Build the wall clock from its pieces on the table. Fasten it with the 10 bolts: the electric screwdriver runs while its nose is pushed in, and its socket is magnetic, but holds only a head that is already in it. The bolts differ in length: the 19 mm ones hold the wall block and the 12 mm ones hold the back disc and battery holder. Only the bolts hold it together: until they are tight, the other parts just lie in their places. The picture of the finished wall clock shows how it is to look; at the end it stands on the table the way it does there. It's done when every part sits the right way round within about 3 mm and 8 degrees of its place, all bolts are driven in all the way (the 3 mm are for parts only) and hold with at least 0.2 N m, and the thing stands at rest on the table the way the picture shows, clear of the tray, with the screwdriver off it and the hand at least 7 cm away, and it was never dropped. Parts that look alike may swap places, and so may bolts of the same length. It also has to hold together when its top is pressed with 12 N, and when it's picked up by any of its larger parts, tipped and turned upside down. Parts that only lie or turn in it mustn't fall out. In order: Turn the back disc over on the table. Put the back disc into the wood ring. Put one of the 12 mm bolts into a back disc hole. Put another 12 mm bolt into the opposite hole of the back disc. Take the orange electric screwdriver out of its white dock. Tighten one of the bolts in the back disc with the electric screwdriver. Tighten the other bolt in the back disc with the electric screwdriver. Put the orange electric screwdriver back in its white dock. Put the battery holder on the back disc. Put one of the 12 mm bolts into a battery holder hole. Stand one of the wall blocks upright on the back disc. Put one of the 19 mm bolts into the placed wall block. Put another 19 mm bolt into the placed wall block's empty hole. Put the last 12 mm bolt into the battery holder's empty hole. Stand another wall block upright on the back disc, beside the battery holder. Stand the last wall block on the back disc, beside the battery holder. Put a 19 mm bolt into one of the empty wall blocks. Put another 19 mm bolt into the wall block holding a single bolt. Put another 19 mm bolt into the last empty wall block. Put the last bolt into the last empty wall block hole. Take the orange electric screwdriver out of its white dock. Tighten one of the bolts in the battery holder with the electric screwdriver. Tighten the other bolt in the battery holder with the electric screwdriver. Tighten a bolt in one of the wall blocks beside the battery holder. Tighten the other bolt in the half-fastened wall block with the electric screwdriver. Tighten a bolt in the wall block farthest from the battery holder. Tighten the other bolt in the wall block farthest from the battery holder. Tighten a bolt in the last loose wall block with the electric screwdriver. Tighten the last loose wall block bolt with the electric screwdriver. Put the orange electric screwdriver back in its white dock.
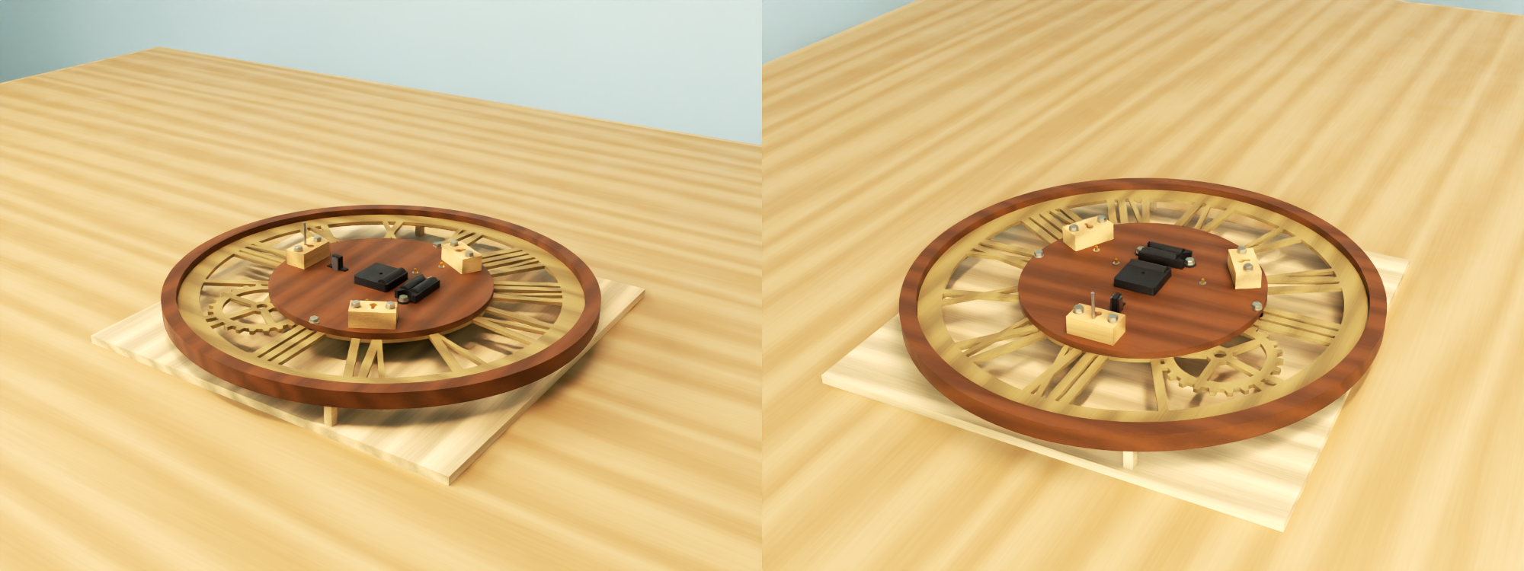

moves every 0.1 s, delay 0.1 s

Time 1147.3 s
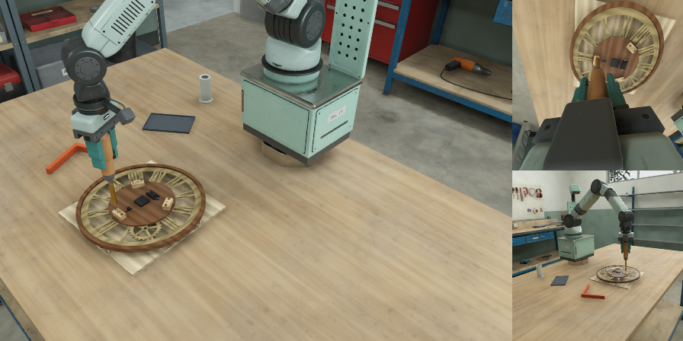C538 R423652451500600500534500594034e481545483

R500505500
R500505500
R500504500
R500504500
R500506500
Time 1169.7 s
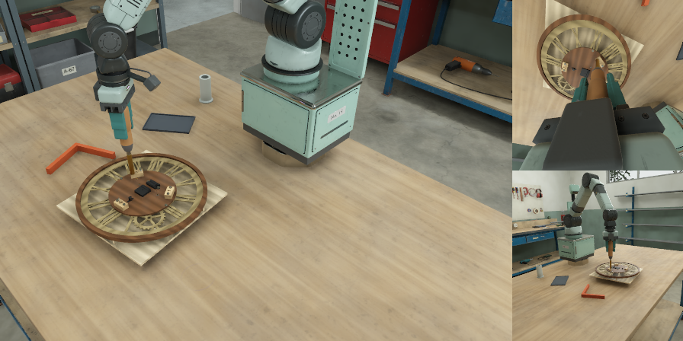C538 R428649475499600501507499600034e482533498

hold
hold
hold
hold
hold
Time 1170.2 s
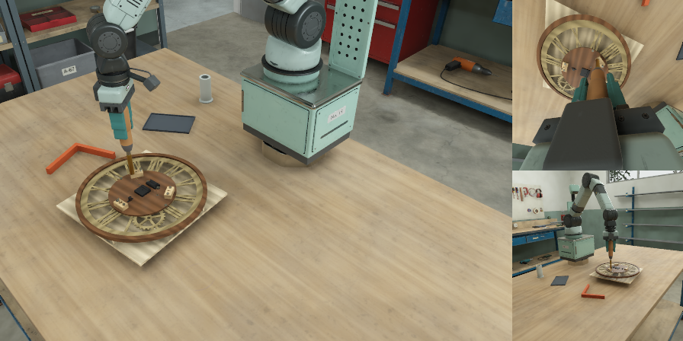C538 R428649475499600501507499600034e482533498

hold
hold
hold
hold
hold
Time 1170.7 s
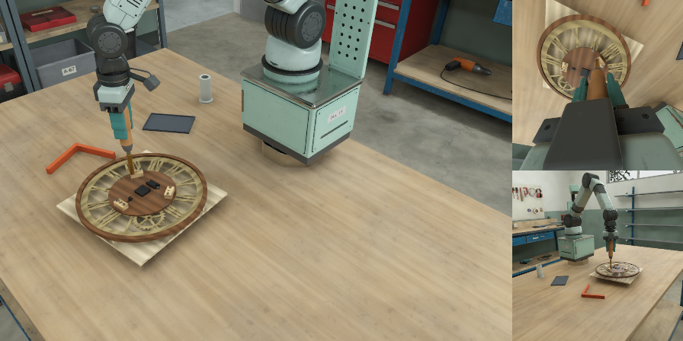C538 R428649475499600501507499600034e482533498

hold
R500499500
R500500500
R500502500
R500504500
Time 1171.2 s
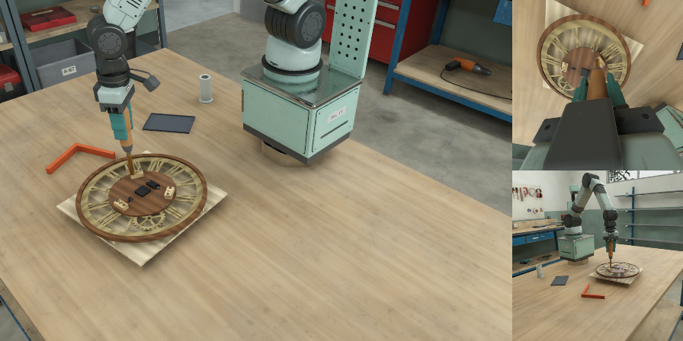C538 R428649475499600501507499600034e482533498

R500506500
R500507500
R501506500
R500505501
R500504500
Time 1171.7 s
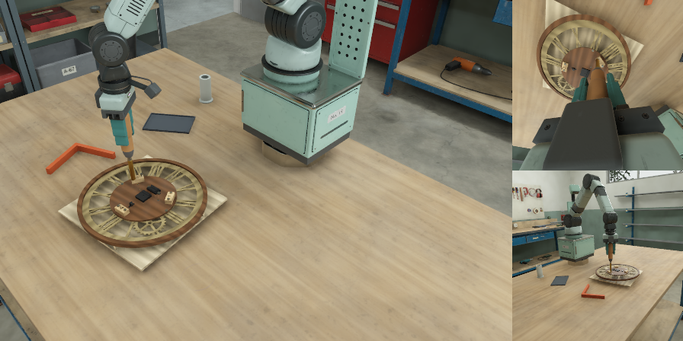C538 R428654476499600501507499600034e480535497

R500502500
R501499499499501499500
R500498500499503500500
R500498500499505500500
R500498500499506500500
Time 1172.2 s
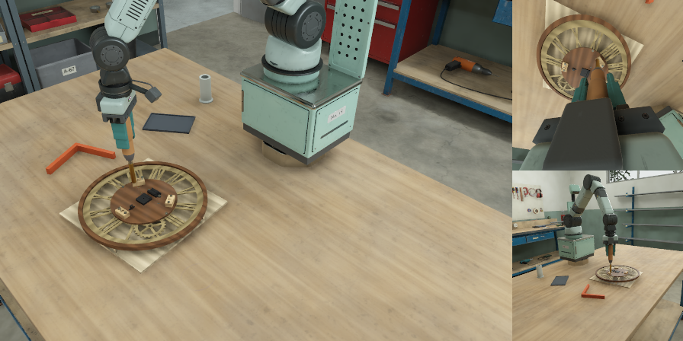C538 R428656476499600501509499600034e479536497

R500498499499506499500
R500497499500506499500
R500497500500506500500
R500498500499506500500
hold
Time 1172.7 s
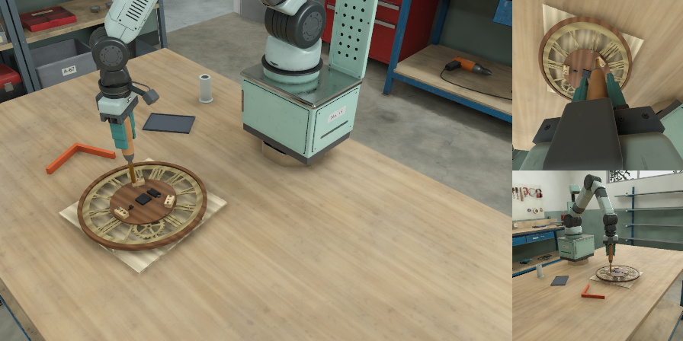C538 R428656476499600501521499598034e480537495

R500497499499500499500
R500497499499497499500
R500497500499495500500
R500497500499494500500
R501497500499494499500
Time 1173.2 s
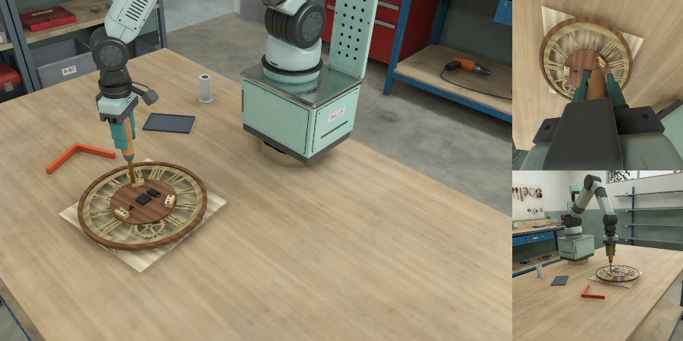C538 R428656476498600501520499598034e480536496

R500497500499493499500
R500497500499494499500
R500496499499495499500
R500495499
R500493500499499500500
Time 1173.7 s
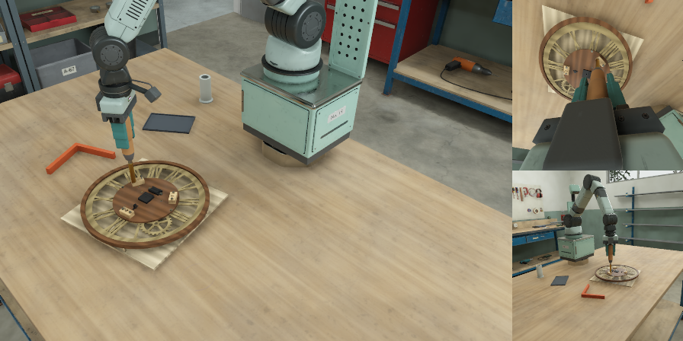C538 R428656476499600501508499600034e479536497

R500490500
R500487500
R500486499
R500487500
R501489500
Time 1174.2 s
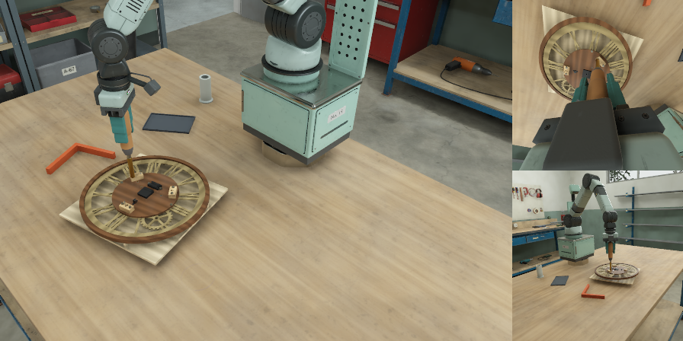C538 R428651476499600501507499600034e481534498

R500492500
hold
hold
hold
hold
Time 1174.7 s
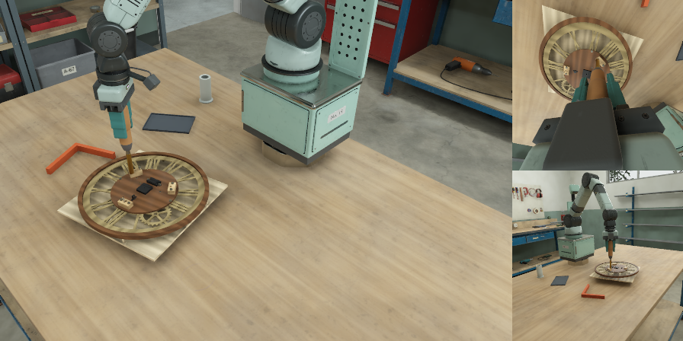C538 R428649476499600501507499600034e482533499

hold
hold
hold
hold
hold
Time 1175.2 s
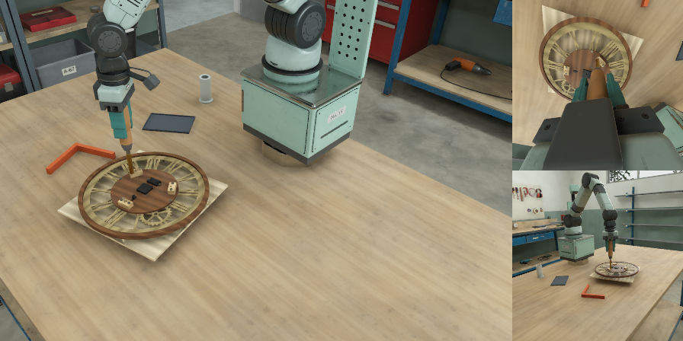C538 R428649476499600501507499600034e482533499

hold
hold
hold
hold
hold
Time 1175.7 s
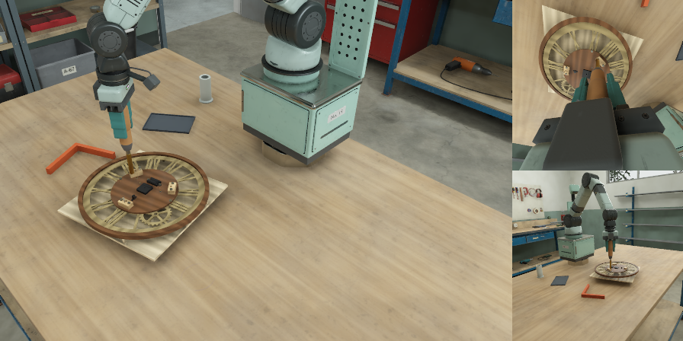C538 R428649476499600501507499600034e482533499

hold
hold
R500499499
R500501499
R500504500
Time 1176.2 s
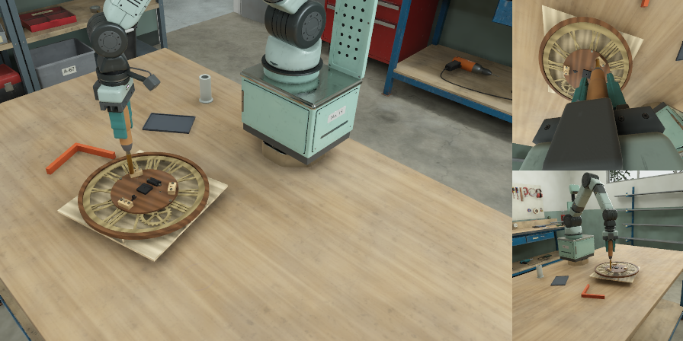C538 R428649476499600501507499600034e482533499

R501506500
R501506499
R501506499
R500505500
R500505500
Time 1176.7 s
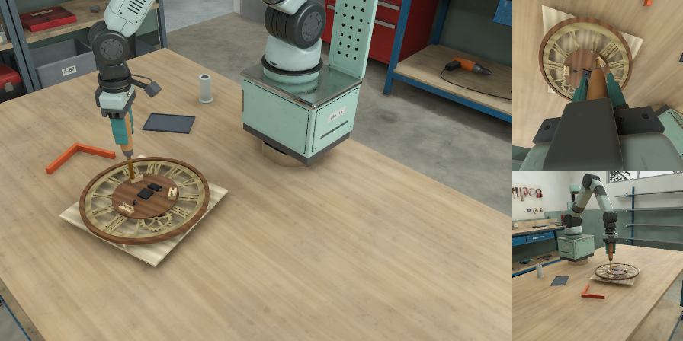C538 R428653476498600501507499600034e480535497

R500503500
R500501500
R500500500499502499500
R500499499499504499500
R500498499499505499500
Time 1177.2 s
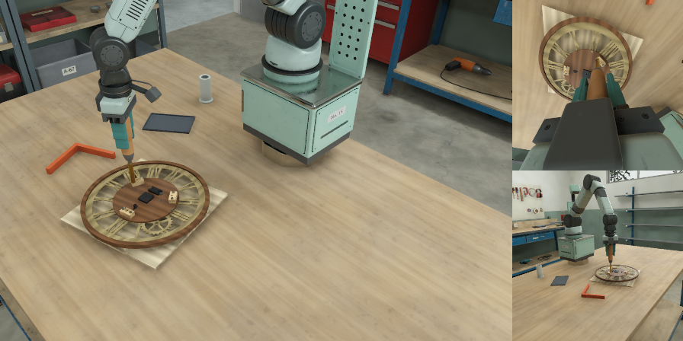C538 R428656476499600501509499600034e479536497

R500497500499505499500
R501497500500506500500
R501497500500506500500
R500497500499506499500
R500497500499506499500
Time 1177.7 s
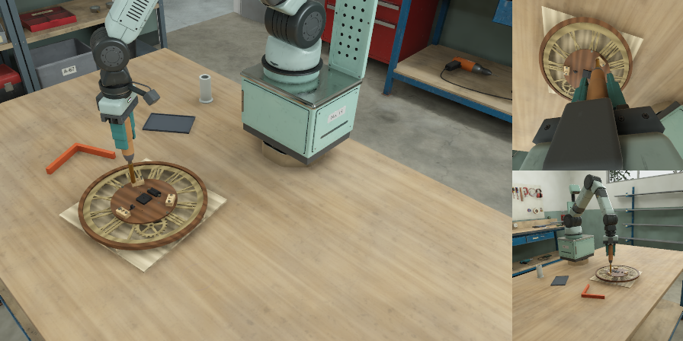C538 R428656476499600502519499598034e480537495

hold
R500498499499499500500
R499497500499496500500
R500497500499494499500
R501497500499493499500
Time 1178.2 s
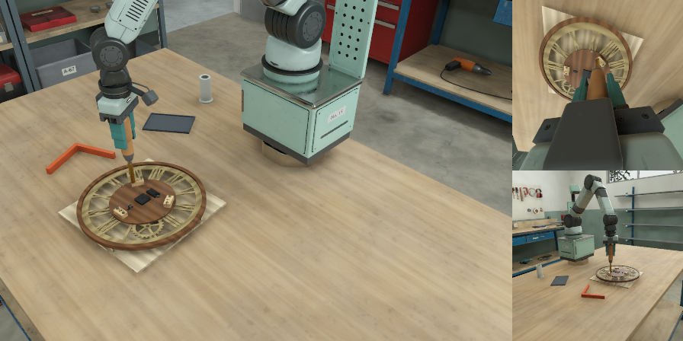C538 R428656476499600502521499598034e480537495

R501497500498494499500
R500497499499494500500
R500497499499494500500
R500496499499496499500
R500495500499498499500
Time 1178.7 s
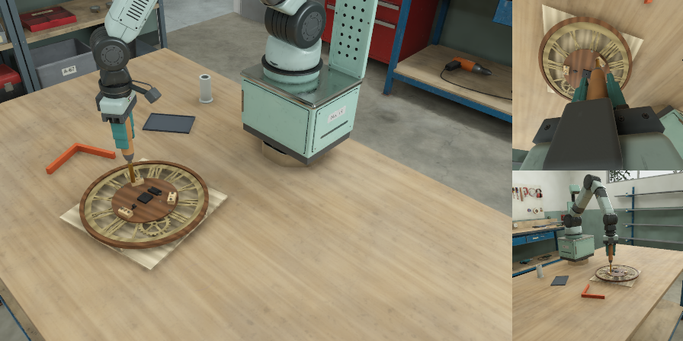C538 R428656476498600501509499600034e479536496

R500492500
R500490500
R500487500
R500485500
R501486499
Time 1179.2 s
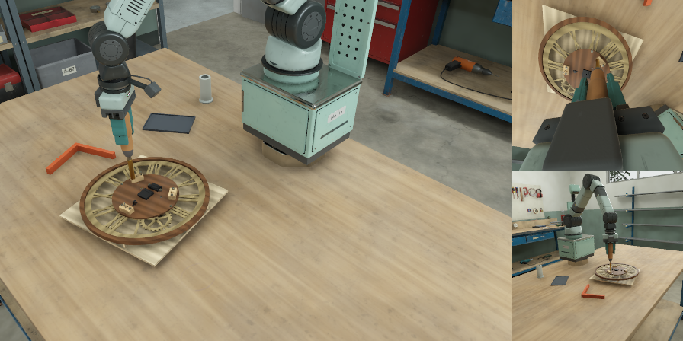C538 R428652476499600501507499600034e481535498

R500489499
hold
hold
hold
hold
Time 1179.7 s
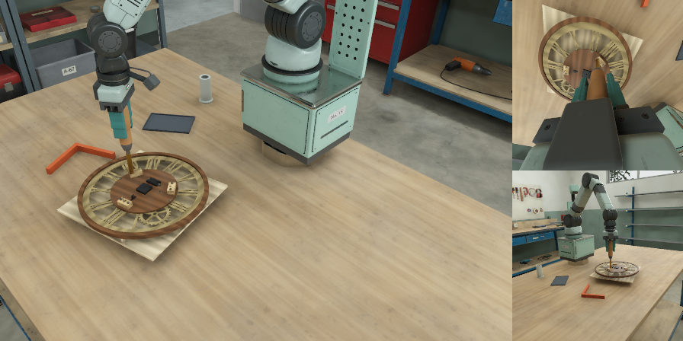C538 R428649476499600501507499600034e482533499

R501497500
hold
hold
hold
hold
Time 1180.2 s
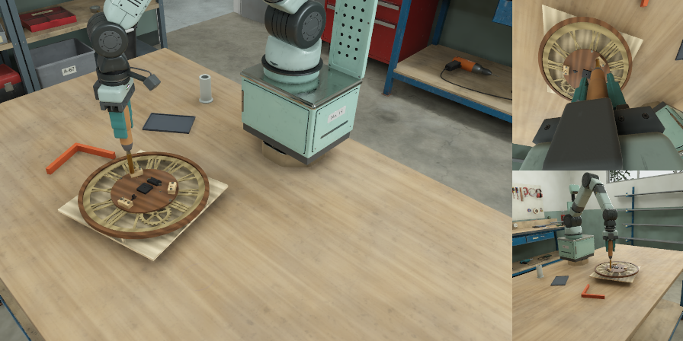C538 R428648476499600501507499600034e482533499

hold
hold
hold
hold
hold
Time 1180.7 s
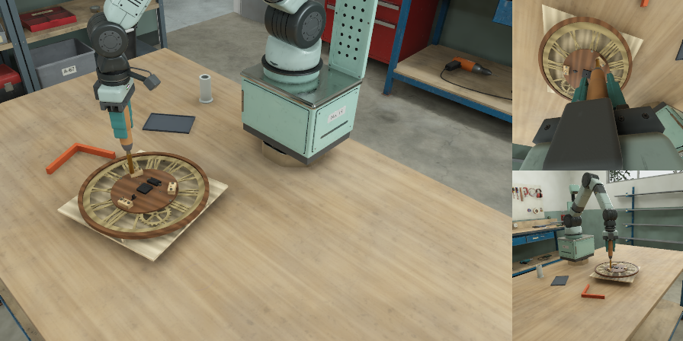C538 R428648476499600501507499600034e482533499

hold
hold
R500498500
R500500500
R500502499
